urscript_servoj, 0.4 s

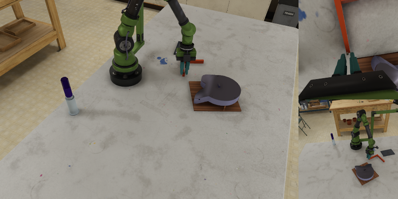R joints -40 17 -9 131 -22 38 95, 273 132 40, 7 -14 -99, 89 45 0, 15. Camera 542 -841 811, -31 64 -70, 90 44 1
servoj([-0.7032, 0.2975, -0.1542, 2.2908, -0.3789, 0.6694, 1.6587])
rq_move(214)

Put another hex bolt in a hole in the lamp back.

rq_move(236)
